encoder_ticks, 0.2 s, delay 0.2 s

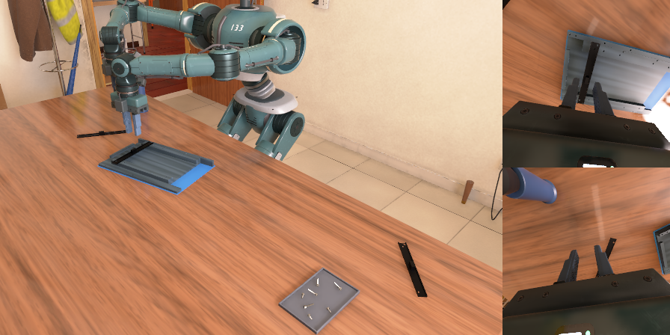R joints 106 51 -107 106 -82 82 54, 448 -230 122, 0 0 -100, 1 100 0, 30. L joints 92 11 -96 67 -86 86 -108, 545 40 94, 0 1 -100, -30 95 1, 27. Torso joints 300. Base. Camera 1096 1158 647, -60 -62 -50, -73 69 2
3249,2629,829,3259,1113,2985,2659,30,3096,2177,952,2808,1068,3027,822,27,300,0,0,2048

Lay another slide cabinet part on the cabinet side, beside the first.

3248,2629,829,3258,1112,2984,2659,30,3096,2177,952,2806,1068,3027,821,27,300,-1,-47,2048
